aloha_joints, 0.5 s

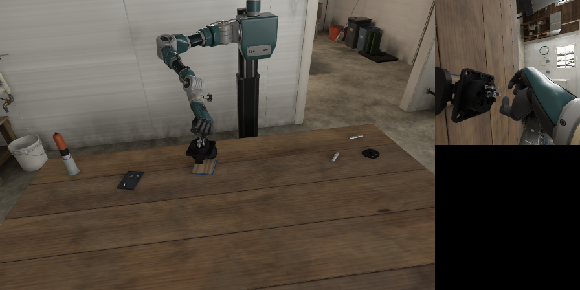R joints 90 64 -107 89 59 -30 -7, 657 -361 187, 36 -42 -83, 75 66 0, 11, tips 17 29 106, 17 66 108, 7 43 73, -10 40 64, -21 38 58. Torso joints 717. Base. Camera 1581 -350 761, -83 6 -56, 11 99 -6
[1.569, 1.119, -1.862, 1.549, 1.036, -0.526, -0.126, 0.11, 0.017, 0.029, 0.106, 0.017, 0.066, 0.108, 0.007, 0.043, 0.073, -0.010, 0.040, 0.064, -0.021, 0.038, 0.058, 0.717, 0.000, 0.000, 0.000]

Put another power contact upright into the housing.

[1.644, 1.125, -1.897, 1.603, 1.319, -0.559, -0.616, 0.12, 0.017, 0.028, 0.106, 0.017, 0.066, 0.108, 0.006, 0.043, 0.074, -0.010, 0.040, 0.065, -0.021, 0.039, 0.059, 0.717, 0.000, 0.000, 0.000]
